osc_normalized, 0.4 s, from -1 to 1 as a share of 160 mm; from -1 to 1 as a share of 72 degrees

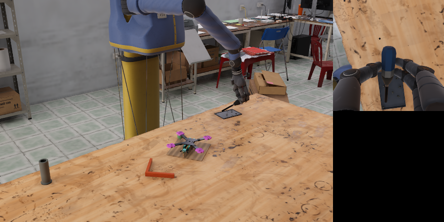R 689 148 87, 10 24 -97, 91 -40 -1, 28, tips 0 -27 176, 15 23 178, -15 24 178. Base. Camera 1926 -1694 893, -67 64 -38, 69 72 0

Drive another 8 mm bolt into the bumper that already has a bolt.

[-0.004, 0.001, 0.070, 0.000, 0.000, 0.000, 0.83, 0.000, 0.000, 0.000, 0.000, 0.000, 0.000, 0.000, 0.000, 0.000, 0.000, 0.000, 0.000]
